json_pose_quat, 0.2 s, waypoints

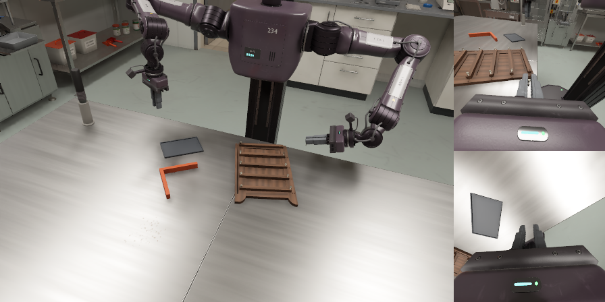R 371 -334 882, 0 -1 -100, -50 -87 1, 16. L 308 251 829, 5 -95 -29, -100 -5 0, 6. Base. Camera 1321 255 1490, -76 -24 -60, -33 94 4
{"right": {"position": [0.371, -0.334, 0.882], "rotation": [0.004, 0.966, -0.259, 0.001], "gripper": 0.016}, "left": {"position": [0.308, 0.251, 0.829], "rotation": [0.410, 0.583, -0.554, 0.431], "gripper": 0.006}, "base": [0.000, 0.000, 0.000]}

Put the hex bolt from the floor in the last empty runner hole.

{"right": {"rotation": [0.002, 0.966, -0.257, 0.000]}, "left": {"position": [0.309, 0.193, 0.818], "rotation": [0.407, 0.586, -0.557, 0.425], "gripper": 0.000}}
